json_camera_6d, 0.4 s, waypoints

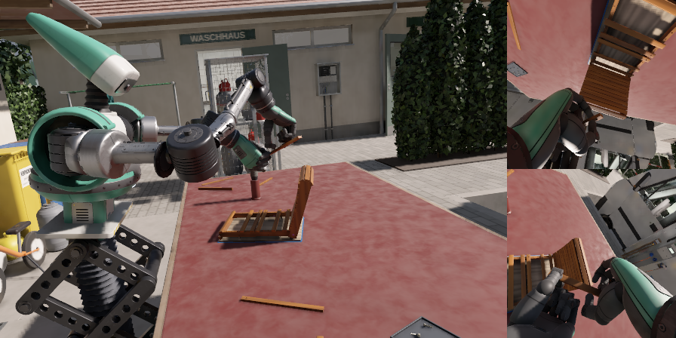R 78 -57 1039, 5 99 13, 81 -11 57, 13, tips 17 28 107, 17 67 108, 6 43 74, -10 40 66, -21 39 60. L 49 -39 1097, 77 -7 63, -30 -92 26, 0, tips 18 -36 106, 19 -52 107, 7 -45 63, -10 -43 56, -22 -42 51. Base. Camera 481, -9 -97 -22
{"right": {"position": [0.078, -0.057, 1.039], "rotation": [-0.580, -0.074, 0.812, 0.813, -0.115, 0.571], "gripper": 0.013, "thumb": [0.017, 0.028, 0.107], "index": [0.017, 0.067, 0.108], "middle": [0.006, 0.043, 0.074], "ring": [-0.010, 0.040, 0.066], "little": [-0.021, 0.039, 0.060]}, "left": {"position": [0.049, -0.039, 1.097], "rotation": [-0.558, 0.387, 0.734, -0.298, -0.919, 0.258], "gripper": 0.000, "thumb": [0.018, -0.036, 0.106], "index": [0.019, -0.052, 0.107], "middle": [0.007, -0.045, 0.063], "ring": [-0.010, -0.043, 0.056], "little": [-0.022, -0.042, 0.051]}, "base": [0.000, 0.000, 0.000]}

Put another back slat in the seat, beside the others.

{"right": {"position": [0.078, -0.056, 1.039], "rotation": [-0.574, -0.070, 0.816, 0.817, -0.118, 0.565], "gripper": 0.007, "thumb": [0.017, 0.033, 0.107], "index": [0.017, 0.062, 0.108], "middle": [0.006, 0.044, 0.073], "ring": [-0.010, 0.040, 0.066], "little": [-0.021, 0.039, 0.060]}, "left": {"position": [0.049, -0.040, 1.097], "rotation": [-0.558, 0.387, 0.734, -0.298, -0.919, 0.258], "gripper": 0.000, "thumb": [0.019, -0.040, 0.105], "index": [0.020, -0.047, 0.104], "middle": [0.007, -0.045, 0.063], "ring": [-0.011, -0.043, 0.056], "little": [-0.021, -0.041, 0.051]}, "base": [0.000, 0.000, 0.000]}
